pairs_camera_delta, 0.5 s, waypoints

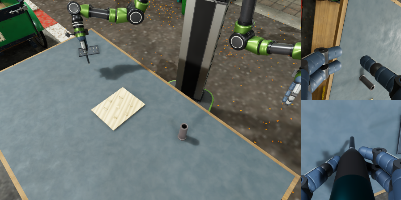R -409 -318 1321, 0 63 78, -27 -75 61, 21, tips 0 -20 145, 12 19 146, -12 17 146. L 612 4 937, -31 88 37, -50 18 -85, 26, tips 0 22 146, 12 -21 147, -12 -21 147. Base. Camera 992, 0 -63 -78

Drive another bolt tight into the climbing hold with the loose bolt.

R: position x=+118 y=+148 z=-119 rotation rx=-0.7 ry=+4.7 rz=+5.9 grip=-15 thumb thumb_x=+0 thumb_y=+21 thumb_z=-8 index index_x=+0 index_y=-17 index_z=-7 middle middle_x=+0 middle_y=-19 middle_z=-9 | L: position x=+1 y=+0 z=+0 rotation rx=+0.0 ry=-0.1 rz=+0.1 grip=+1 thumb thumb_x=+0 thumb_y=+0 thumb_z=+0 index index_x=+0 index_y=+1 index_z=+0 middle middle_x=+0 middle_y=+0 middle_z=+0 | base forward=+0 left=+0 turn_left=+0.0
